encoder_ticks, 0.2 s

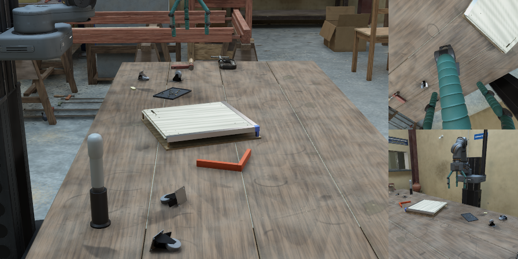R joints -23 -1 33 87 -17 67 -2, 587 240 265, 3 5 -100, 11 -99 -4, 128. Torso joints 805. Base. Camera 588 -1982 649, 1 94 -33, 100 -1 -1
1786,2037,2422,3036,1858,2809,2026,128,805,0,0,2048

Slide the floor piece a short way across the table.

1870,1997,2470,2991,1902,2754,1916,128,806,0,0,2048
